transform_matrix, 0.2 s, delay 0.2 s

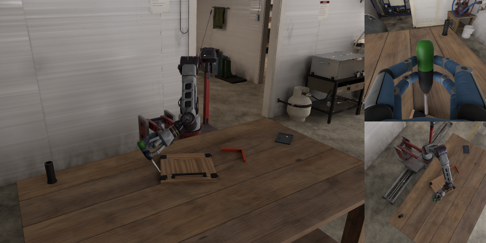R 777 -526 180, -15 -88 -45, -99 17 0, 25, tips 18 -20 146, 18 21 146, -18 21 146, -18 -20 146. Base. Camera 2023 -1037 881, -80 46 -38, 50 87 0
matrix: -0.078 -0.985 -0.151 0.777 -0.443 0.170 -0.880 -0.526 0.893 -0.002 -0.450 0.180; gripper: 0.025; thumb: 0.018 -0.020 0.146; index: 0.018 0.021 0.146; middle: -0.018 0.021 0.146; ring: -0.018 -0.020 0.146
base: 0.000 0.000 0.000

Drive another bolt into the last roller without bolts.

matrix: -0.081 -0.982 -0.168 0.776 -0.448 0.187 -0.874 -0.523 0.890 0.004 -0.456 0.182; gripper: 0.010; thumb: 0.018 0.011 0.131; index: 0.019 -0.022 0.120; middle: -0.017 -0.020 0.121; ring: -0.017 0.020 0.123
